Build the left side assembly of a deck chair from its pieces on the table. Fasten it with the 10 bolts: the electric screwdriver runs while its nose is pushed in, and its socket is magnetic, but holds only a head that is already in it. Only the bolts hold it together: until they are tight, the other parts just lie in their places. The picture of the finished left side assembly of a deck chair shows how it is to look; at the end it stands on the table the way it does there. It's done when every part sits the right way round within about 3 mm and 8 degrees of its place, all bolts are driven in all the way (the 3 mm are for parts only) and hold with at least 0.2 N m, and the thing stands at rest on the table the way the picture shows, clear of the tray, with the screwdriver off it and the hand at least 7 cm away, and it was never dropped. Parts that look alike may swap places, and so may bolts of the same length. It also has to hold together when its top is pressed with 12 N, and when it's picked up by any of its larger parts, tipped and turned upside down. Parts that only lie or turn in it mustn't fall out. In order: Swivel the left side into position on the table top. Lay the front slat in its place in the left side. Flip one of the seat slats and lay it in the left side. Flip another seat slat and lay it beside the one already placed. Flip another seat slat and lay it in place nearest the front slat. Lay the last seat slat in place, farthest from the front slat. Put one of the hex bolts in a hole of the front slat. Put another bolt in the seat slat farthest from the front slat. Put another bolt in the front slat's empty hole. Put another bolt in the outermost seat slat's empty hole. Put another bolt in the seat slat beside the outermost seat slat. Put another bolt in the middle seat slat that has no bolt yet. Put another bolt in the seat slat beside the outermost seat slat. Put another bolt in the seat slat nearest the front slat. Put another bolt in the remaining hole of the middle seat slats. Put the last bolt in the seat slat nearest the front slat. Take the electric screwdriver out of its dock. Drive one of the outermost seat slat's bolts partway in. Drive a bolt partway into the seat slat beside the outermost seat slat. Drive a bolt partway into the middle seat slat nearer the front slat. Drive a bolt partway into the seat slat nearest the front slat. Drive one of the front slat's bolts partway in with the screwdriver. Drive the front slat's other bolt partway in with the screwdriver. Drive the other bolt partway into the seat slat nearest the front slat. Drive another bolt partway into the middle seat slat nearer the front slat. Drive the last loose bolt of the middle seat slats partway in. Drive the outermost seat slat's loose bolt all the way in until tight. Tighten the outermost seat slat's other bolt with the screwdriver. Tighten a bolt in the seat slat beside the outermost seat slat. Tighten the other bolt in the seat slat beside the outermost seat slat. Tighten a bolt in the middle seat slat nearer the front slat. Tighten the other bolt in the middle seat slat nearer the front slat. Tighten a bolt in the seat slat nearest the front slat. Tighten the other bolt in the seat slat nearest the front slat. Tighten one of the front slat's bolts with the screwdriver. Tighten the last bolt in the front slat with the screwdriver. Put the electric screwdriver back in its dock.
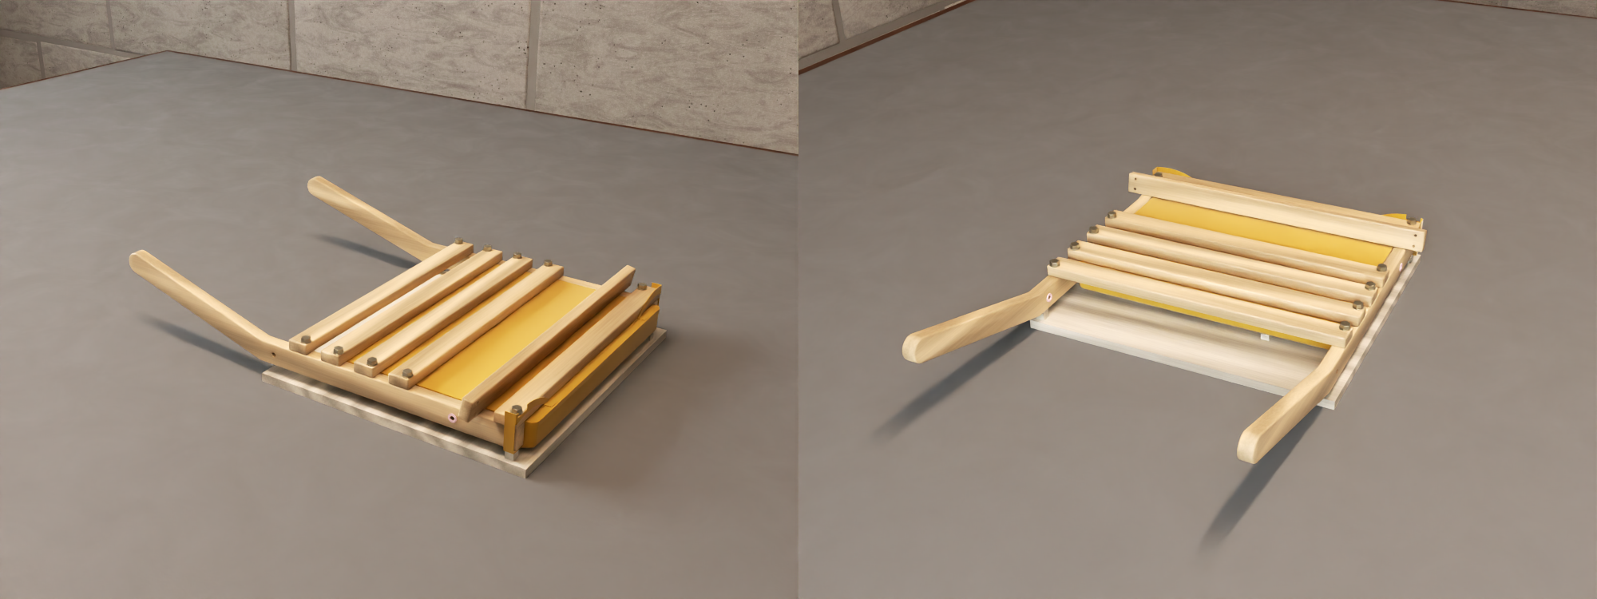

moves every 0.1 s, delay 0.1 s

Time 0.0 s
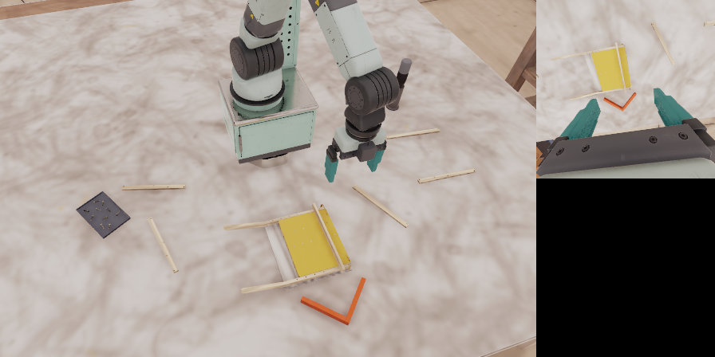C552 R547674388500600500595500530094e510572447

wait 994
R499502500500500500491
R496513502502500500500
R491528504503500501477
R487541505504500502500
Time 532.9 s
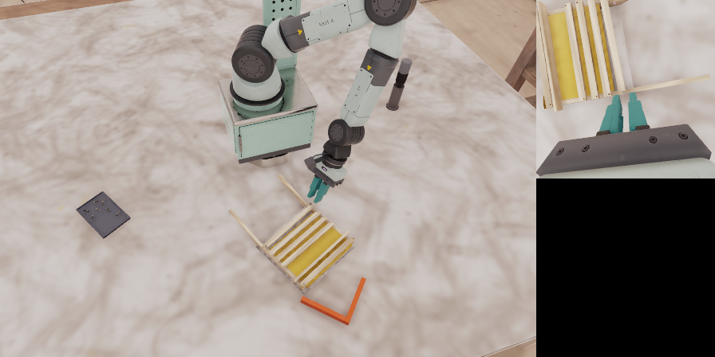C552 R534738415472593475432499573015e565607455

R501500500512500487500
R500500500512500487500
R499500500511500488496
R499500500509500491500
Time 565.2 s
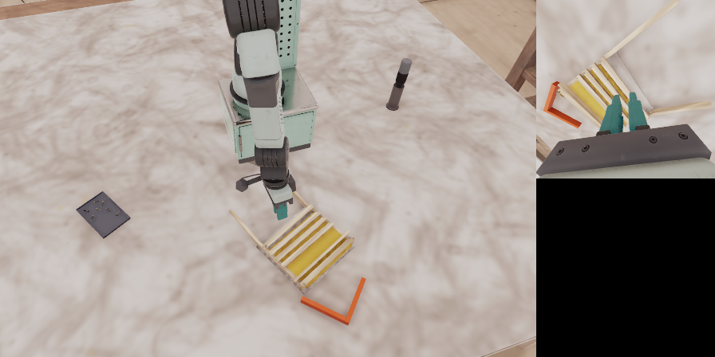C552 R504728395512599490470513594015e487590415

R451500507499511495500
R456500506499509496500
R468501505500507497500
R471502504500506497503
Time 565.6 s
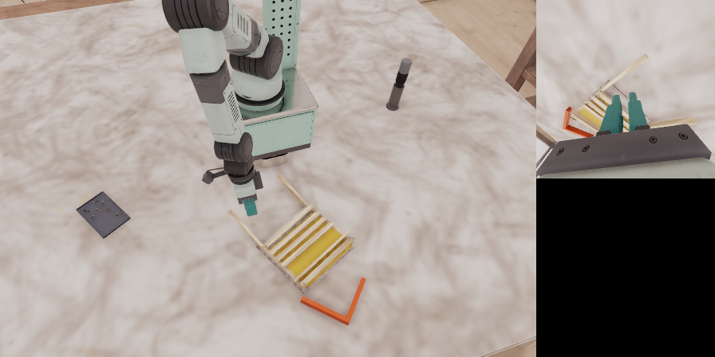C552 R486728398516598487484516597015e464591421

R464502505500507497500
R457502507500509496500
R453502507500511495500
R454503505500510495496
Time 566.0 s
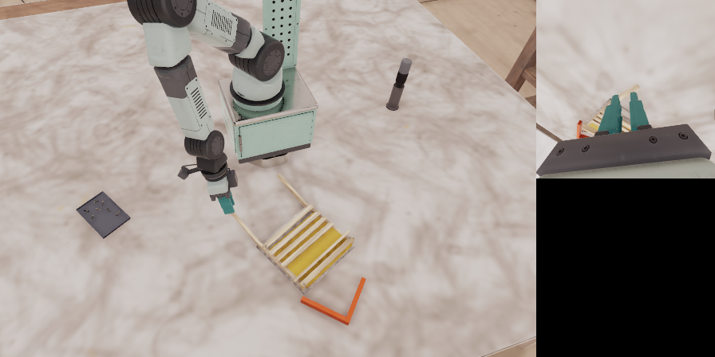C552 R468729400521597484498516599018e444594431

R459503505500509496500
R465503505500507497500
R470503504500506497500e480507519
R468503504500507496500
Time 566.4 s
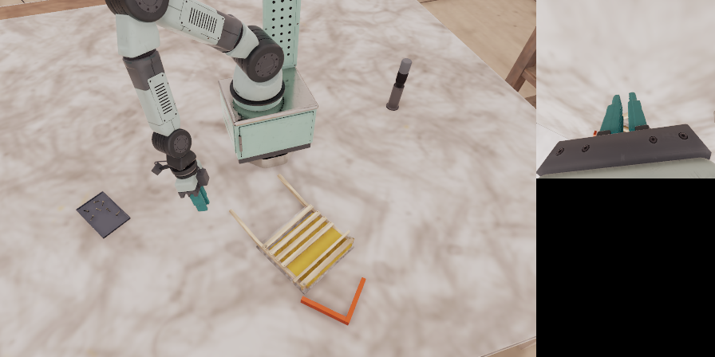C552 R453730402524595482509516598014e434597440

R459503505500509495500
R453504507500510495500
R453504507500510495500e480513523
R458504507501509495500
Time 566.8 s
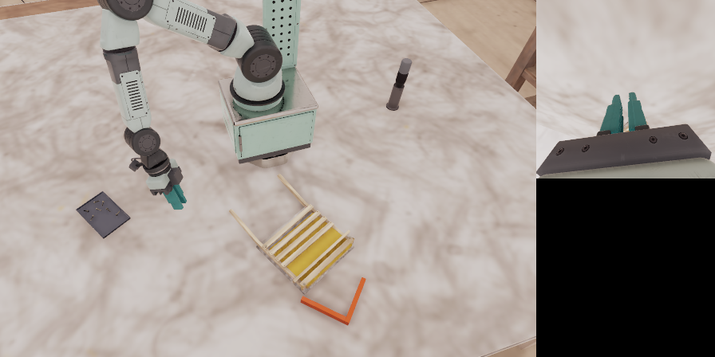C552 R433731405529593478526514596014e421603453

R468503505501506496500
R472503503500506497500
R464505503500508497500
R457507505501509495500
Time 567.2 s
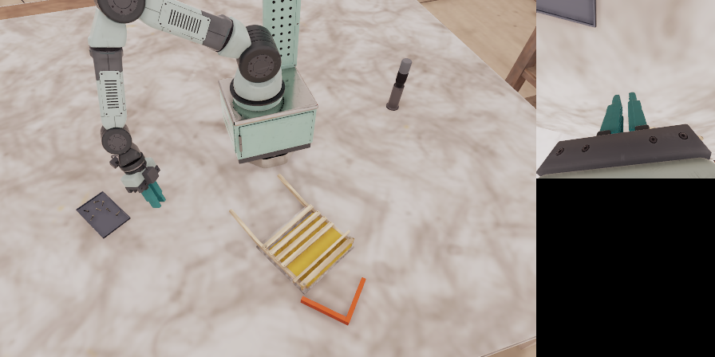C552 R420733406531592476535512593014e417607457

R453507506501509494500
R449508507501510494500
R450509507502510494500
R451509507502510494500
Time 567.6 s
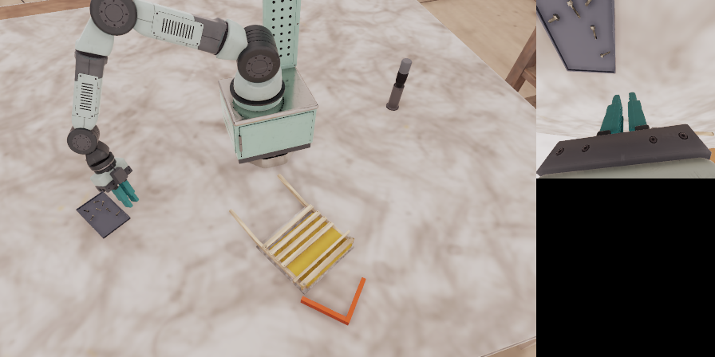C552 R399736409536589473549507587014e410617462

R450510506501510494500
R462514504501507495500
R478521503501504497500
R492519501
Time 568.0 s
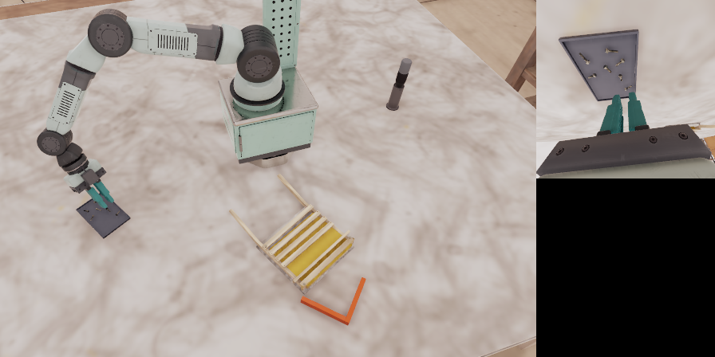C552 R380743411541586470560499580014e404635462

hold
hold
R500500500
hold
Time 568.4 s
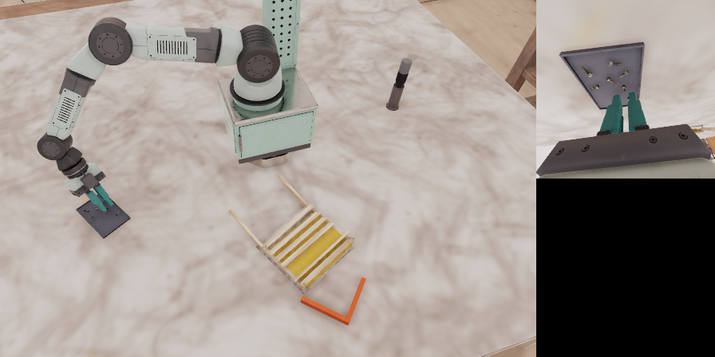C552 R379745412540587470560500580014e403637462

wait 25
R500501500
R500504501
R500508501500501500500
R499508501
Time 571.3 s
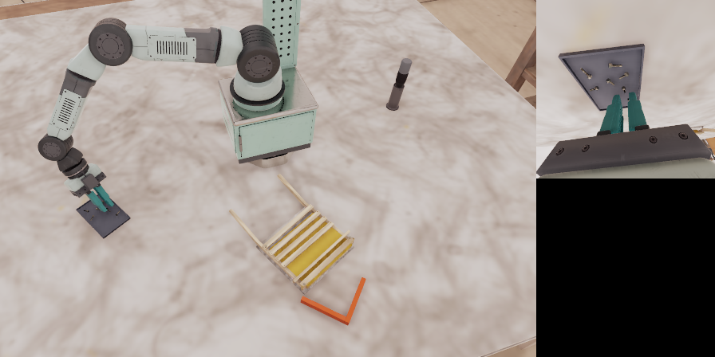C552 R379746412540587470560500580014e403638462

R499507500
R500505500
R501503500
R500502500
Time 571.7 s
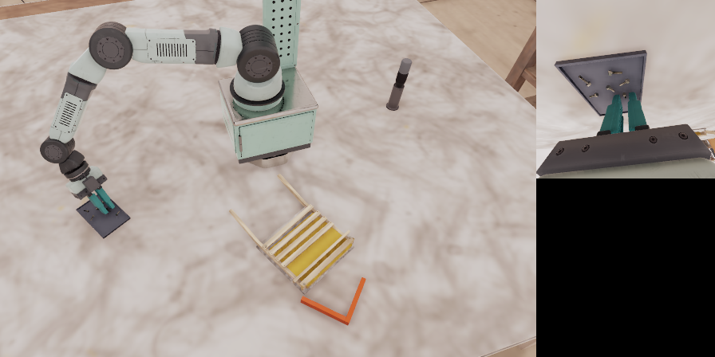C552 R379749412540587470561500579014e403640462

R500501500
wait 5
R500500500500500500495
hold
hold
hold
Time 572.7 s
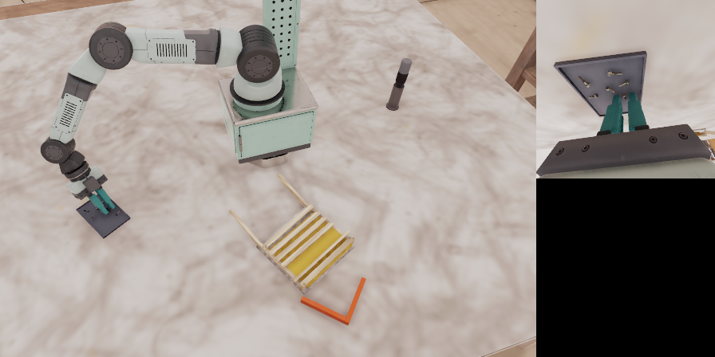C552 R379749412540587470561500579008e403640462

R500500500500500500497
hold
hold
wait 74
R500496500
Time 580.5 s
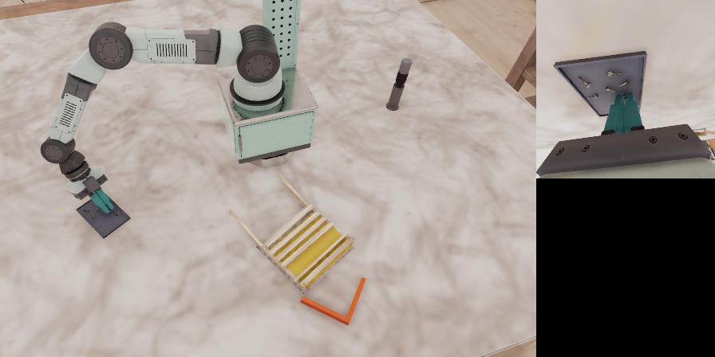C552 R379749412540587470561500579006e403640462

R500484500
R503471497499499501500
R511463489498498503500
R519460481497496505500
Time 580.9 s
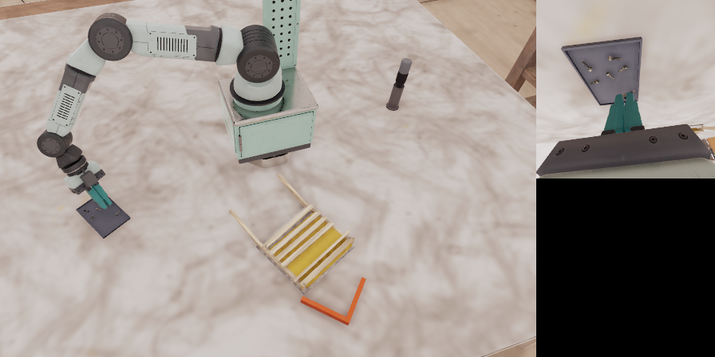C552 R381738410538587469560503580006e405630463

R522461476497495507500
R523463473497495507500
R524463472497495507500
R525463472496495508500
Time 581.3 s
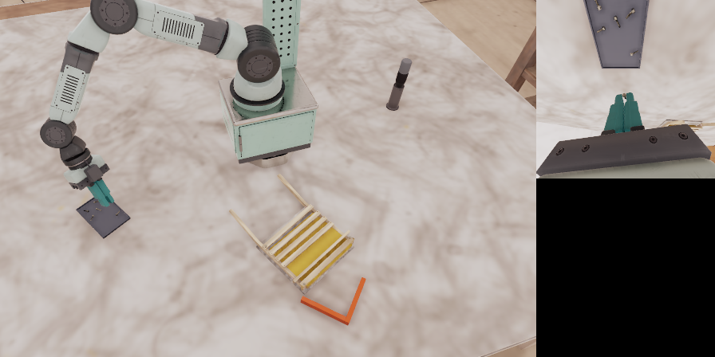C552 R390723400532589467554511584006e411616461

R528462472496494508500
R531463472496494508500
R533465473497494508500
R534467474497494508500
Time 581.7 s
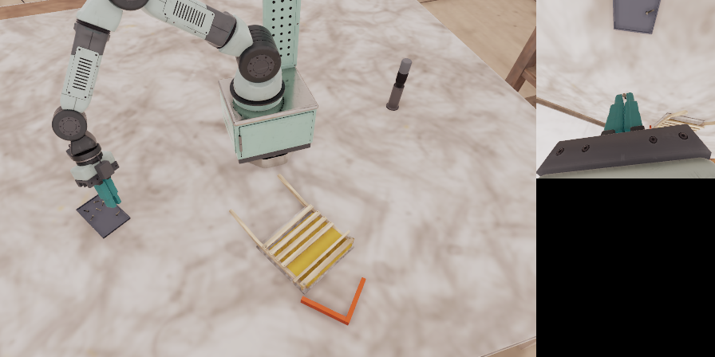C552 R403707388523591465544522587006e422601458

R535470475497494509500
R532476480497495508500
R527482484497495506500
R523487488498496505500
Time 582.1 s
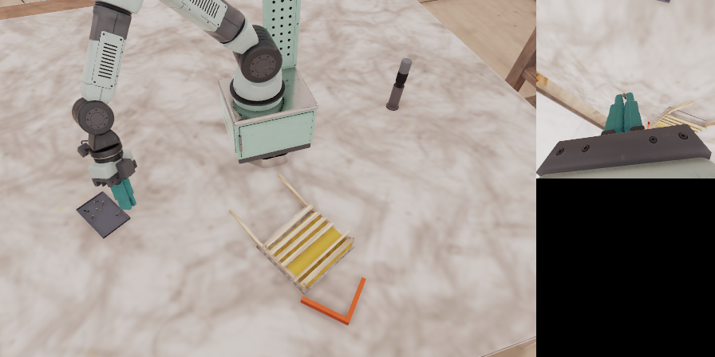C552 R418695378515591462533531589006e435588455

R530484486498495507500
R539481484498494509500
R545481485498493510500
R545483487498493511500
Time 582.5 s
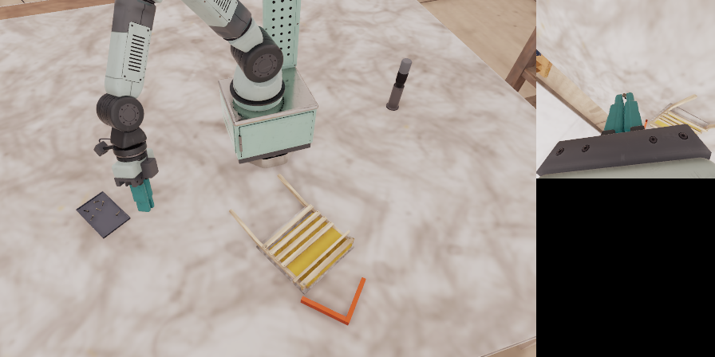C552 R435687371506592460520538590006e451579452

R546485489497493511500
R541488493498494509500
R532492496499495507500
R529495498499496507500
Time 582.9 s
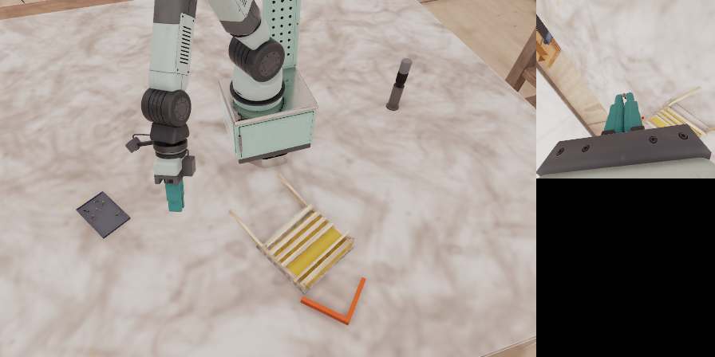C552 R451682368498591458507542590006e465573451

R537496500499495509500
R542496501499493510500
R540498503499493510500e535495502
R539500504500494510500
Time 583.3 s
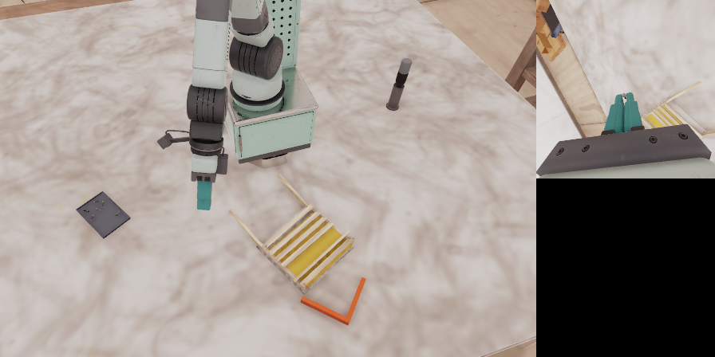C552 R467680368489589455493544590006e480570450

R536501504500495509500e528498502
R536502504499495508500
R532503506499496508500
R533504508500495508500
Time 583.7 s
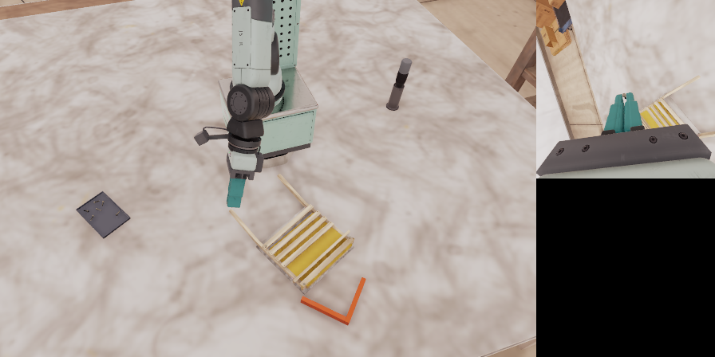C552 R484681371480586453479543588006e496569452

R536507511501494510500
R541512516501494512500
R545515520500493512500
R542516522500493512500
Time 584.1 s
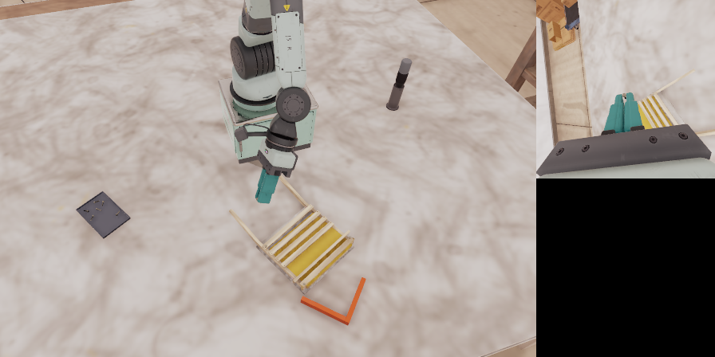C552 R502686378470582451463537585006e506570451

R533515520501495510500
R524513516501496508500
R522515516501496507500
R526521520502496509500
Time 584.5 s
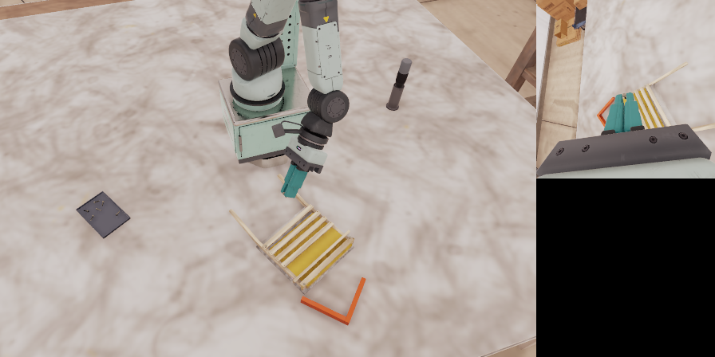C552 R513691385463578450453531583006e514573448

R528527525502495511500
R529532529502494511500
R526536531502495511500
R522539531502495511500
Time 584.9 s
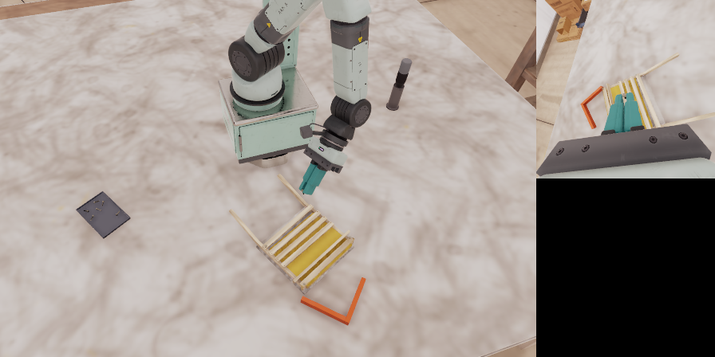C552 R525704396455573448443521579006e530581443

R518539530502495510500
R517540531503496510500
R515539529503496510500
R514539530503496510500
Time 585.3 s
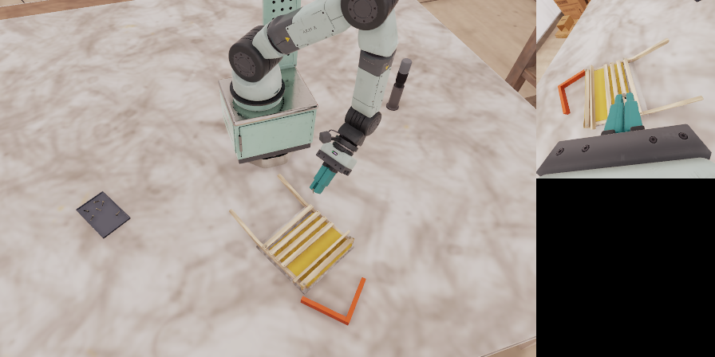C552 R533721410447566447435508576006e552598441

R511536524502497507500
R506533514501498504500
R501523505
R500510501
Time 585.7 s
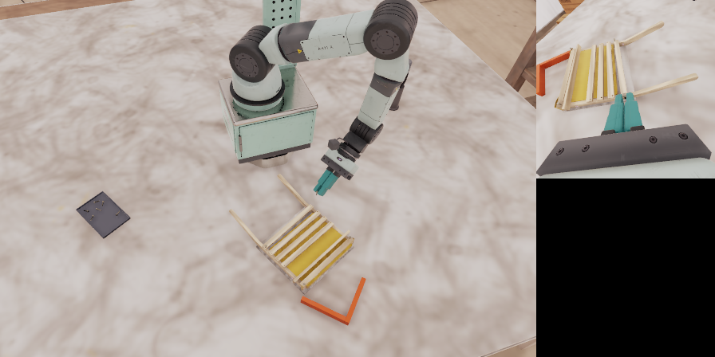C552 R536737418443562446432500573006e568619443

hold
hold
hold
hold
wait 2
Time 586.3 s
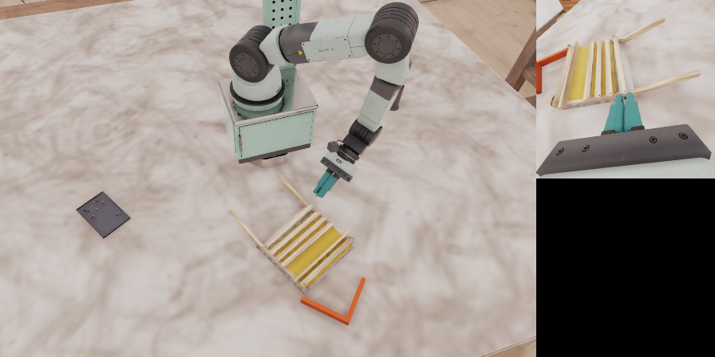C552 R537737418443563446432500573006e568619443

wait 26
R498501497
R492502491
R488504488
R491506491
R495507495
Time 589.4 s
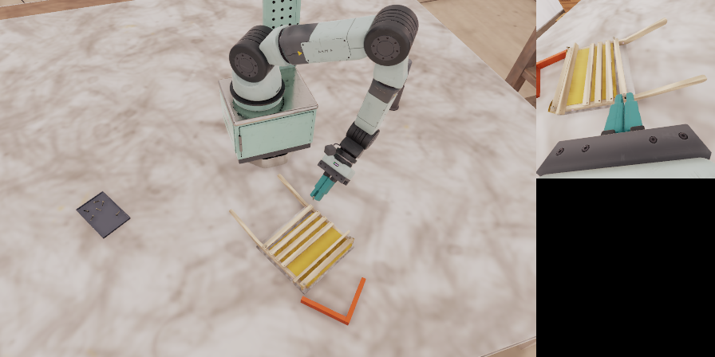C552 R534738415443562447432500573006e567620441

R499507498
R500506499
R500504500
R500503500
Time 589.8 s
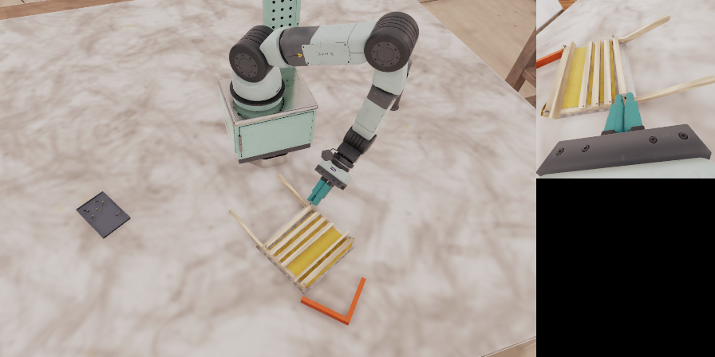C552 R532741414443562447432500573006e568623440

R501502500
R501502500
hold
R500502500
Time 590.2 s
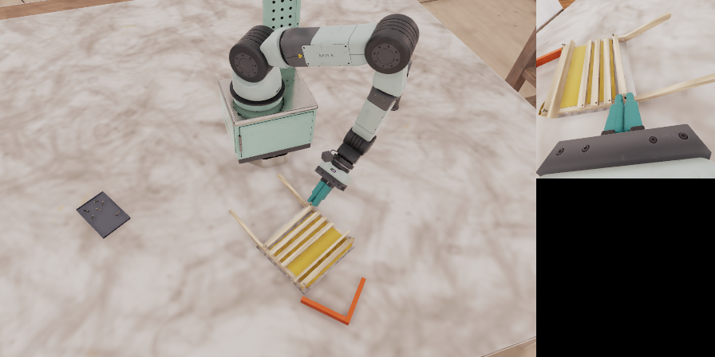C552 R533742414443562446432500573006e568624440

hold
hold
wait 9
R501500499
R501500498
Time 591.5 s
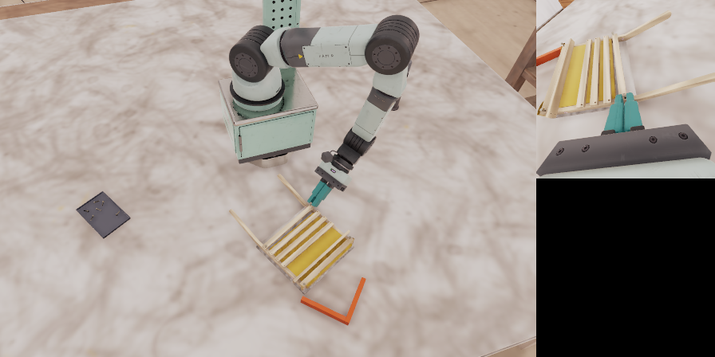C552 R533743414443563446432500573006e569625439

R501500498
hold
hold
hold
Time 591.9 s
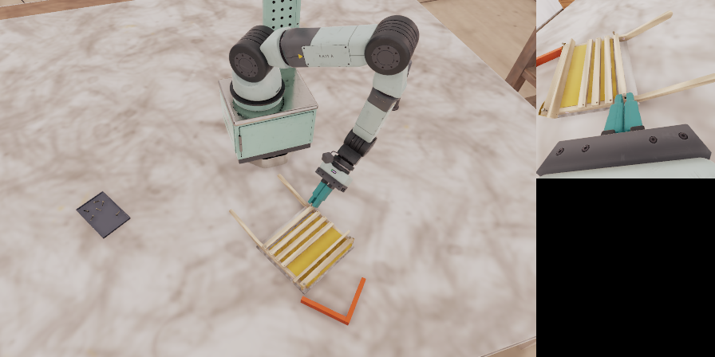C552 R533743413443562447432500573006e568625439

hold
hold
hold
hold
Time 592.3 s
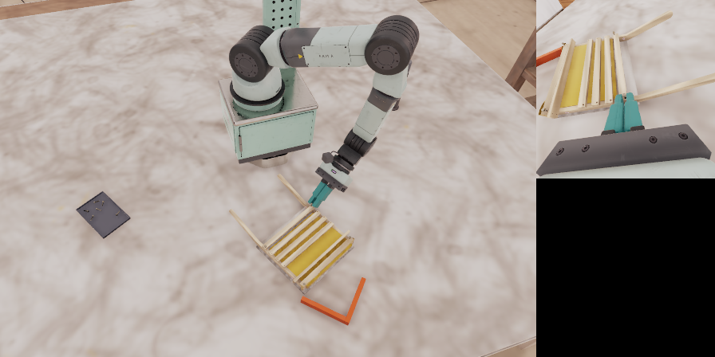C552 R533743413443562446432500573006e568625439

hold
hold
R501500499
hold
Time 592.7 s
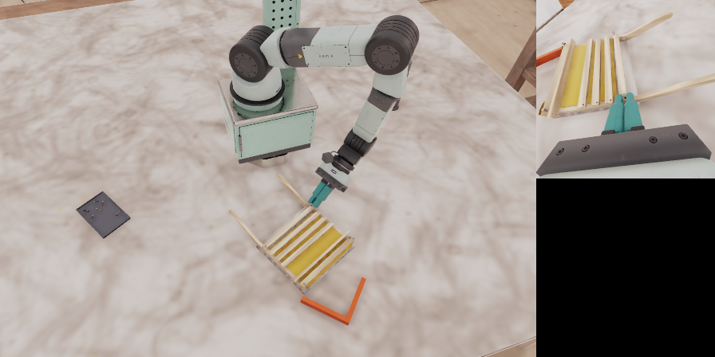C552 R533743413443563446432500573006e568625439

hold
R500500500500500500504
hold
hold
hold
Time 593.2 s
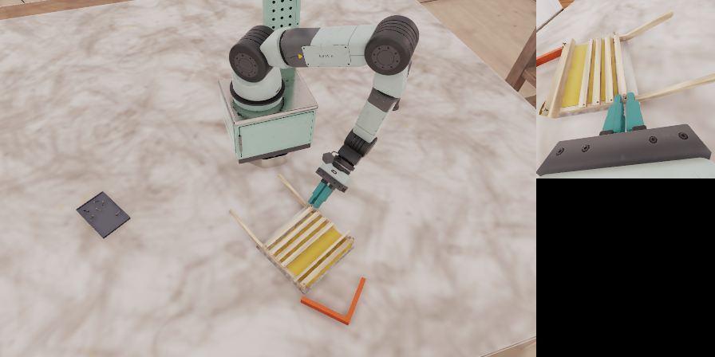C552 R533743413443562447432500573010e568625439

R501499501
R502495501
R502490502500500500505
R503487503e494487499
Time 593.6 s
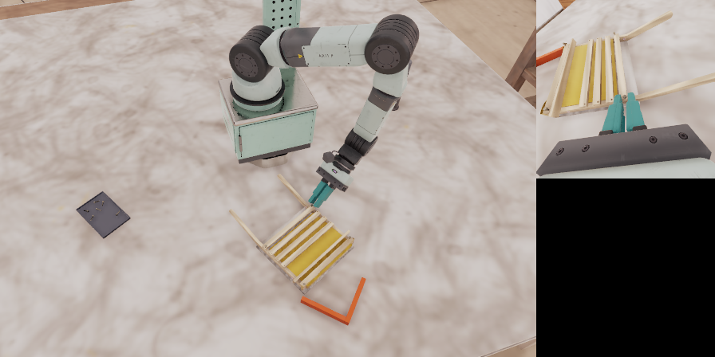C552 R534742413443563447432500573010e568624439

R503488503
R502493502
hold
hold
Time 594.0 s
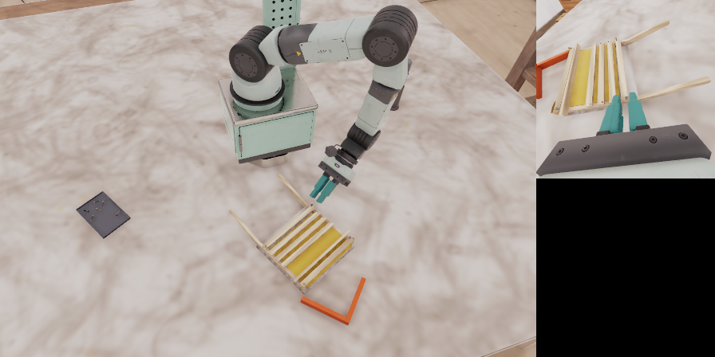C552 R535737414443563447432500573015e566619440

hold
hold
hold
hold
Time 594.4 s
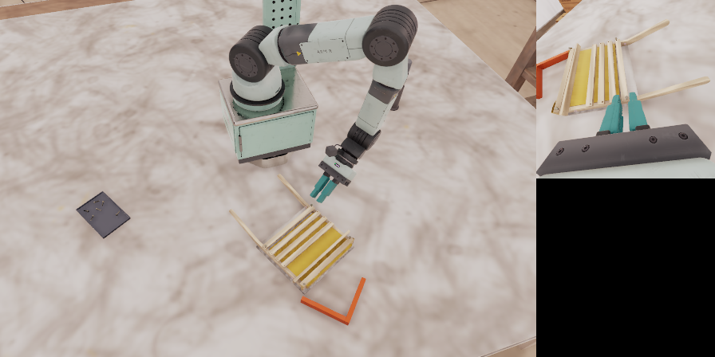C552 R535737414443563447432500573015e566619440

hold
hold
hold
hold
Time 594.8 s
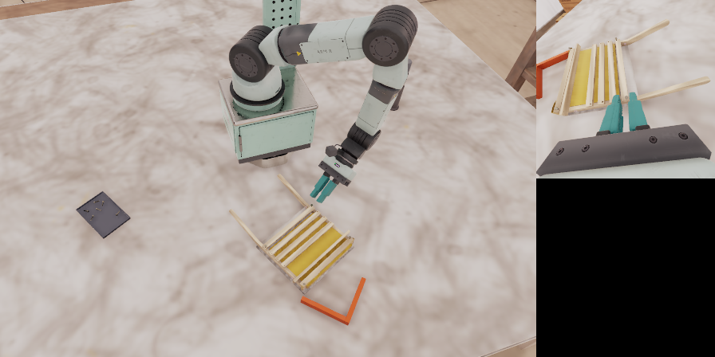C552 R535737414443563447432500573015e566619440

hold
hold
hold
hold
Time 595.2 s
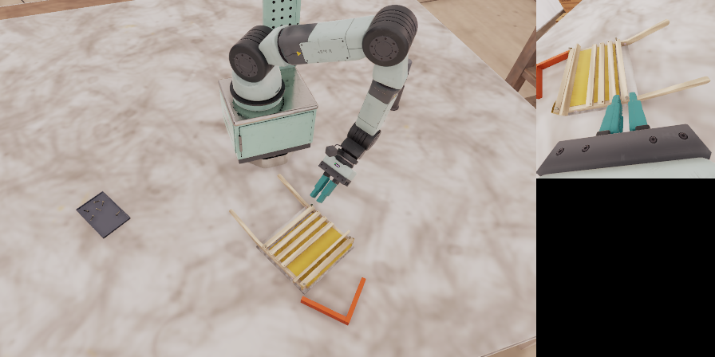C552 R535737414443563447432500573015e566619440

hold
hold
hold
hold
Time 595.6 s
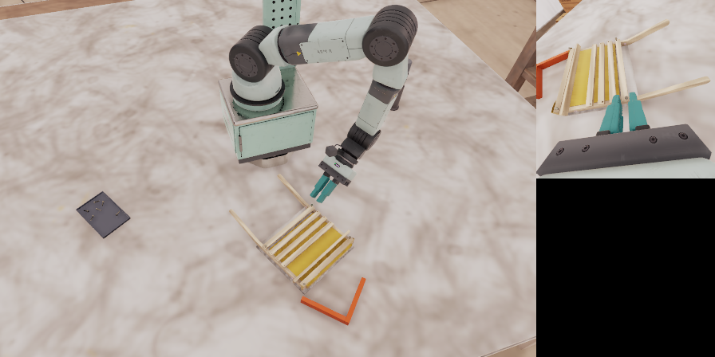C552 R535737414443563447432500573015e566619440

hold
hold
hold
hold
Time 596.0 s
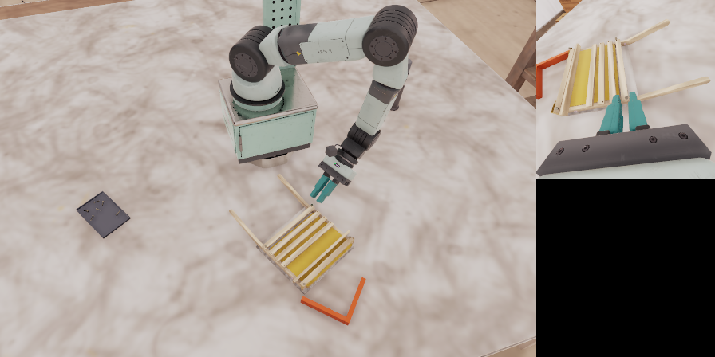C552 R535737414443563447432500573015e566619440

hold
hold
hold
hold
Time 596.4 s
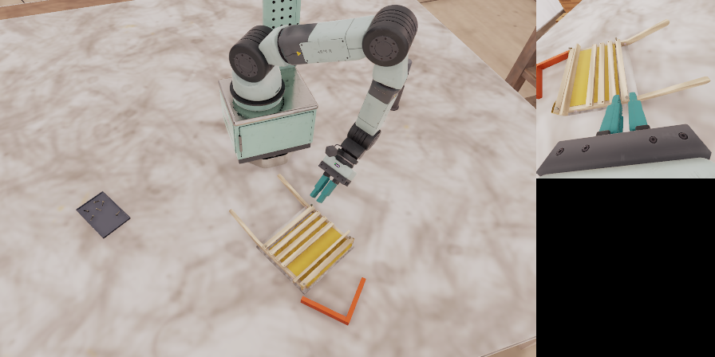C552 R535737414443563447432500573015e566619440

hold
hold
hold
hold
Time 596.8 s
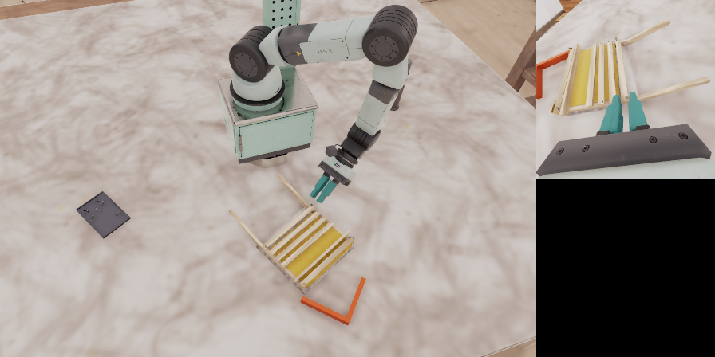C552 R535737414443563447432500573015e566619440

hold
hold
hold
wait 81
R499495498500501500500
